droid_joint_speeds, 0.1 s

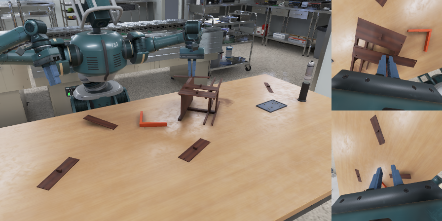R joints 122 71 -87 123 -75 94 110, 387 -269 274, 35 11 -93, -76 -55 -35, 26. L joints 117 64 -96 101 -77 99 -1, 448 327 232, 11 -4 -99, -63 -78 -4, 7. Torso joints 269. Base. Camera 1420 -320 621, -79 41 -45, 46 89 0

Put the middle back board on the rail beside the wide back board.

[0.01, 0.01, 0.01, 0.01, 0.01, 0.00, 0.00, 0.77, -0.31, -0.19, -0.14, -0.47, -0.15, -0.04, -0.64, 1.00, 0.000, 0.000, 0.000, 0.00]
